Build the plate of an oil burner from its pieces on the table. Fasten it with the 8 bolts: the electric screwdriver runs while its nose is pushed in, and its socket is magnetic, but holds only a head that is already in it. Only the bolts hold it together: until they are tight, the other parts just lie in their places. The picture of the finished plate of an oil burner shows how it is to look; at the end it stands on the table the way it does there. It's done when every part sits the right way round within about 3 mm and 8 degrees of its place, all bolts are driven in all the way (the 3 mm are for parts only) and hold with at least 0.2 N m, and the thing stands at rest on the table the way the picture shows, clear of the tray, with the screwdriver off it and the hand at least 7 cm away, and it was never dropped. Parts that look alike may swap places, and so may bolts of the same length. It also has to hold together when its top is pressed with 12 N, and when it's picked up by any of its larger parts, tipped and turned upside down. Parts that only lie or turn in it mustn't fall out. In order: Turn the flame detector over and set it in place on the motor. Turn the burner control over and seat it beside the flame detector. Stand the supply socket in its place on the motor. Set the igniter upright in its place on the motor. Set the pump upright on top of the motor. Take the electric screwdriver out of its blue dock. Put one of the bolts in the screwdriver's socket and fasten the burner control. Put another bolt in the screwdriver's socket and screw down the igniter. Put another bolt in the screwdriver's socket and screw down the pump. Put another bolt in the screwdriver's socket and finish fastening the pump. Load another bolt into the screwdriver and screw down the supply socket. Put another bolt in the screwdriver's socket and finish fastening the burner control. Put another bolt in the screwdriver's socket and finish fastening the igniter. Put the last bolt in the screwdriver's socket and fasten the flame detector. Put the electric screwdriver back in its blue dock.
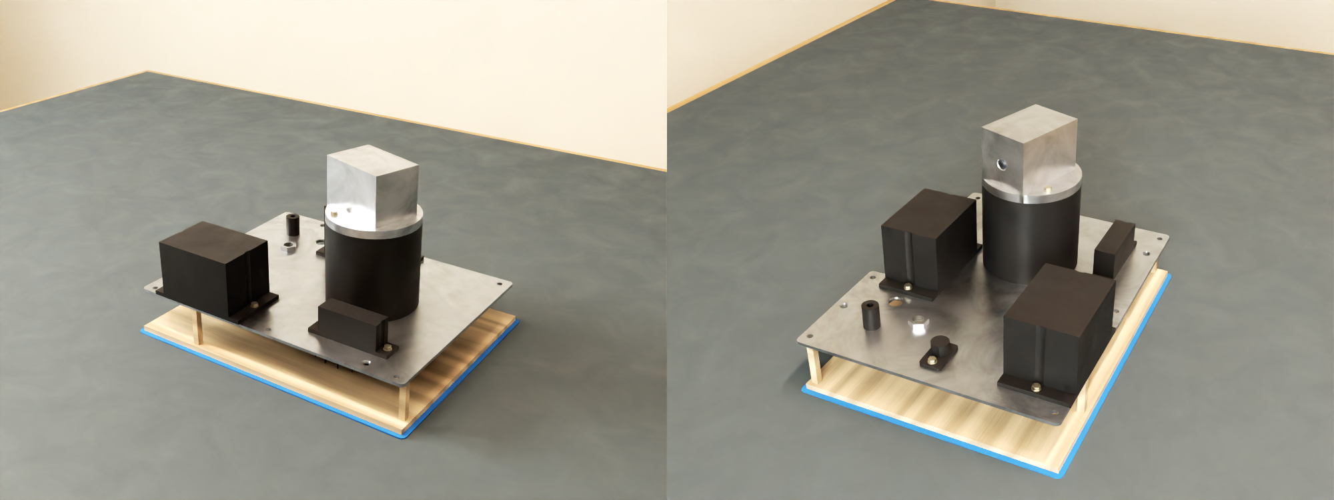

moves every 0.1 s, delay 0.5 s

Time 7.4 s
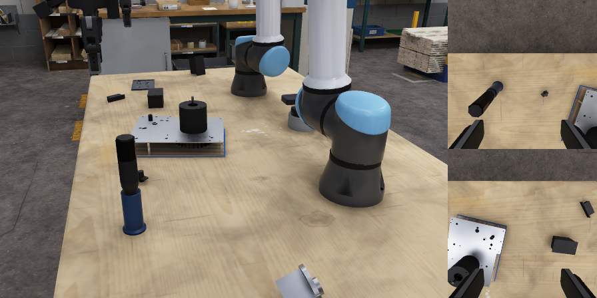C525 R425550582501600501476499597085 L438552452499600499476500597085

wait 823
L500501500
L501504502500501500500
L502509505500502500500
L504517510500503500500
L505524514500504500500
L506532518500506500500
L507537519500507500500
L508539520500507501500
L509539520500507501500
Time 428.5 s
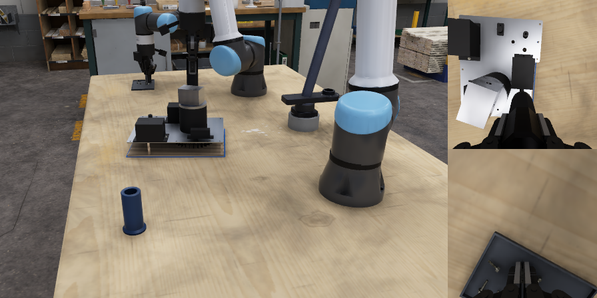C525 R415626702501600500562500422001 L477577557497600501493499600034

hold
hold
hold
hold
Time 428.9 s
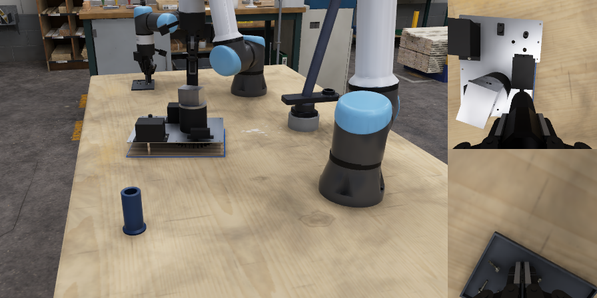C525 R415626702501600500562500422001 L476577557497600501493499600034

hold
hold
hold
hold
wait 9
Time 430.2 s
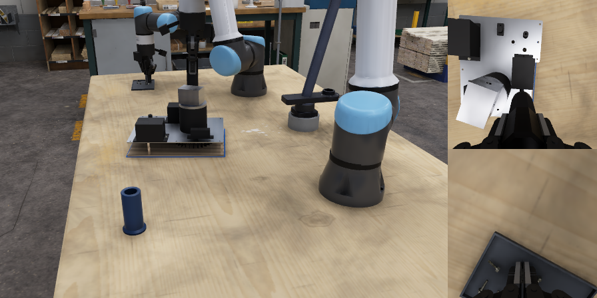C525 R415626702501600500562500422001 L477577557497600501493499600034

hold
hold
hold
hold
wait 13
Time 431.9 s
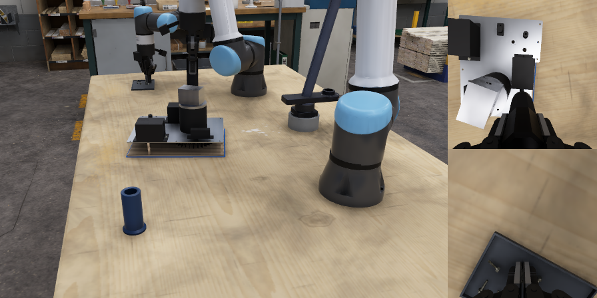C525 R415626702501600500562500422001 L477577557497600501493499600034

hold
hold
hold
hold
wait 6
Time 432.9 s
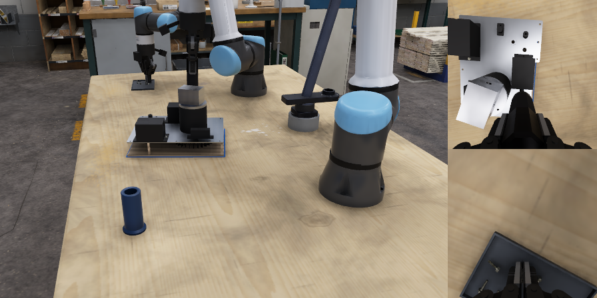C525 R415626702501600500562500422001 L477577557497600501493499600034

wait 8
R500499500 L500504500
R500496500 L500502500
R501491496498497499500 L501497500
R503488489496493498500 L502491500
R506489478492487496500 L504483500
R509492466487481494500 L505471501
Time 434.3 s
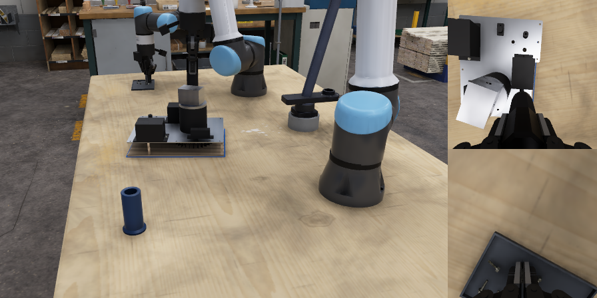C525 R416626702501600500562500422001 L477577557497600501493499600034

R511495458484476493500 L503463502
R513497453482473493500 L501460503500501500500
R515497453480473493500 L496464508500506500500
R515496453479474493500 L489473515500511500500
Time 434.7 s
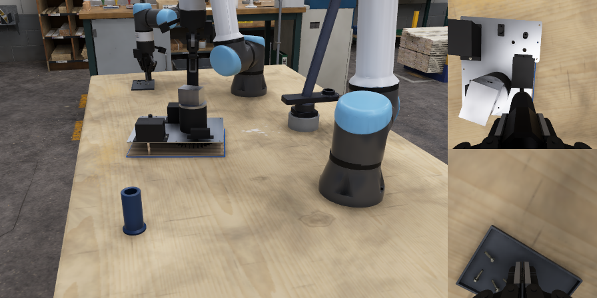C525 R417622696504600494571493430001 L477574557497600501493498600034

R515496452478475493500 L481483524500516499500
R514497452478476494500 L475491531500522499500
R513498452477478494500 L471497535500525500500
R511498451476479494500 L468498537501526500500
